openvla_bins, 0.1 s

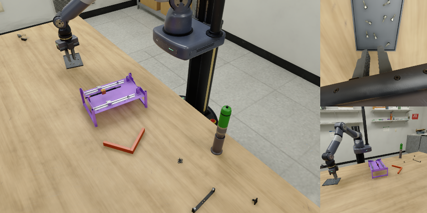R -499 -272 1467, 0 74 67, 76 -43 48, 18. Base. Camera 842, 1 -74 -67

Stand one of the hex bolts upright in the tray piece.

120 124 141 128 128 128 42 128 128 128
